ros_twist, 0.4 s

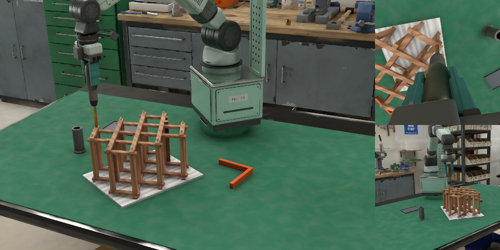R 530 191 338, 1 1 -100, 34 -94 0, 34. Camera 739 1894 896, -27 -88 -40, -95 31 -3

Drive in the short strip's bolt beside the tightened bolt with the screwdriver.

twist: {linear: {x: 0.022, y: 0.049, z: 0.079}, angular: {x: 0.00, y: 0.00, z: 0.00}}
gripper: {position: 0.000}
